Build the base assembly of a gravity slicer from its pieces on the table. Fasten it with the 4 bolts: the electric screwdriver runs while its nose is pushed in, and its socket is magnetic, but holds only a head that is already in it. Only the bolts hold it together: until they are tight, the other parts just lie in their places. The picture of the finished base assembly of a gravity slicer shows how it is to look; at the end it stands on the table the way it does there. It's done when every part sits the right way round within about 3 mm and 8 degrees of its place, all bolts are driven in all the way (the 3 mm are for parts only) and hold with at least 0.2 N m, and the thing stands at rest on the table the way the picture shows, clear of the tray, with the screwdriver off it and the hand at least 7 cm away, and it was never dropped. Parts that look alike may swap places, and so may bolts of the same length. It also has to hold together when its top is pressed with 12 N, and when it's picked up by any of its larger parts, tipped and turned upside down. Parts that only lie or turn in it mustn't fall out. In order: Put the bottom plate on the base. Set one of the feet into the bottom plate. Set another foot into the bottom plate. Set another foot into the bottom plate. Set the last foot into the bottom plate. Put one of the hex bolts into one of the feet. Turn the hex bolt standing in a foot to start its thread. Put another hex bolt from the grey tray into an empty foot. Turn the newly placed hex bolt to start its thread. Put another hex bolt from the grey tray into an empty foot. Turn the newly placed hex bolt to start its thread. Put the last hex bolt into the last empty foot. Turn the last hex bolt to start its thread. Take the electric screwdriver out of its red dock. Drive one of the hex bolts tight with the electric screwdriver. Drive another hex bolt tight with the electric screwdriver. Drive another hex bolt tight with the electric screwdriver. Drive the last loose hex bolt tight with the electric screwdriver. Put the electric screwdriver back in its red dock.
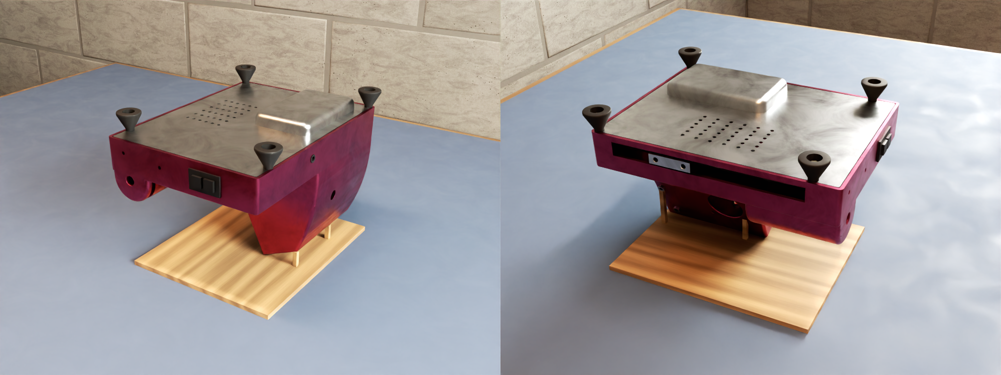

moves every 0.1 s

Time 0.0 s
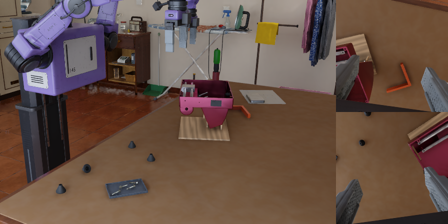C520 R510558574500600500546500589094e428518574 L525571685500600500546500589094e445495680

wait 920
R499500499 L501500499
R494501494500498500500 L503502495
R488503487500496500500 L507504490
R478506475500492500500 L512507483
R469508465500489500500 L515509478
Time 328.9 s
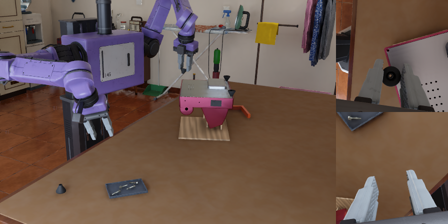C520 R451617516521593529402522501044e369567544 L522591649505595530584512448028e504507707

R451532452482498512500 L501506529515512475500e504502506
R451532452482498512500 L500511522512509481500e504502498
R452530452483498512500 L500517514e512505495
R455530455484498511500 L500517507503502495500e516507495
R463529463486498509500 L501512502
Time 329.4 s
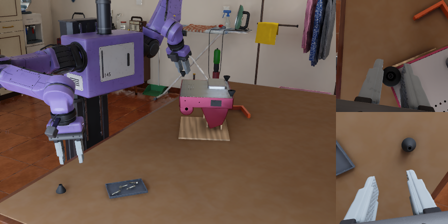C520 R432630496505600507400506495044e364571546 L522596656528587540580501440028e508509708

R473528473490498507500
R484526485494499504500
R493520493 L499500500
R498513498
hold
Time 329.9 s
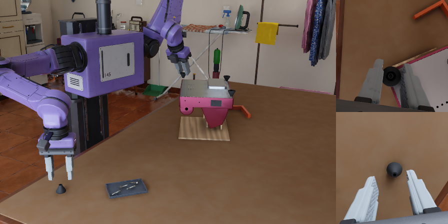C520 R426639491501600500400501493044e363572546 L522596656528587540580501440028e509510707

hold
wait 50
L500501500
L501504500e507504499
L501507500
L501507501e514508500
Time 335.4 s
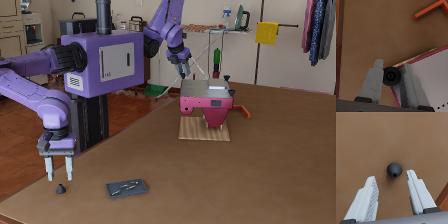C520 R426639491501600500400501493044e363572546 L522598656528587540580501440028e511510707

L501505501
L500503500
L500501500500500500515
L500501500500500500514
L500501500
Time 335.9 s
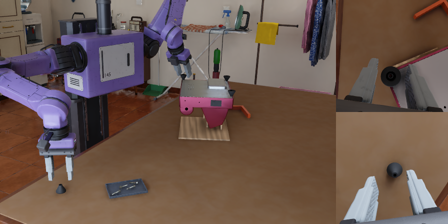C520 R426639491501600500400501493044e363572546 L522599656528587540580501440042e513512707

hold
hold
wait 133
R500500500500500500482
R499505501 L499494499e504502503
R497512501 L498486498e507504506
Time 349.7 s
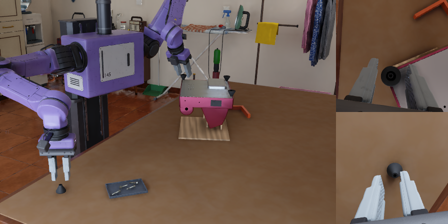C520 R426640491501600500400501493026e363572546 L522598655528587540580501440042e514512707

R496517501 L497479497e508505508
R496518501 L497476497e507505508
R498513501 L498482498
L499489499
R500502500
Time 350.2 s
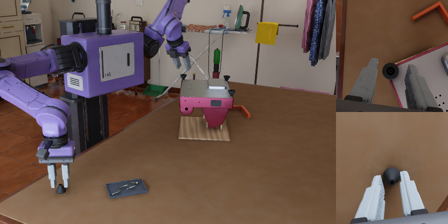C520 R425645491501600500400501493026e363573547 L521591654528587539580501440042e516513710

L500499500
hold
R500500500500500500483
hold
hold
hold
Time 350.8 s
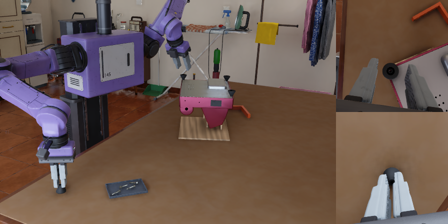C520 R425645491501600500400501493010e363573547 L521590654528587540580501440042e516513710

R500500500500500500496
hold
R500500500500500500504
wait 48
R500498500 L499500499499500501500
R500491500 L497499494497499503500e508505500
R501482502 L494499487494498506500e514510500
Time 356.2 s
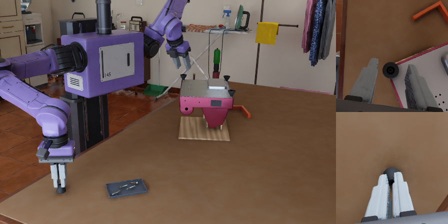C520 R425644491501600500400501493009e363573547 L521590654527588539580501440042e516514710

R506472508504499497500 L490498476490496511500e521515499
R513466518508497494500 L486497467486494515508
R523463533515495489500 L481495458482493519500
R531461545520494485500 L478494453479492521500e521517498
R537460552524493482500 L476493450478492523500
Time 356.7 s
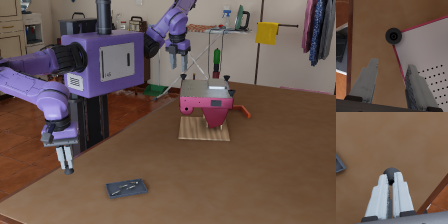C520 R431631500511599513401512490009e361572548 L514589640505597522584508446042e524519709

R540459555526493480500 L476492449477491524500
R541458555526493479500 L477491448478491524500
R540457554526493478500 L477490448478491525500
R539457554526494477500 L477489448478491525500e521523494
R538456554525494477500 L477488448478491525500
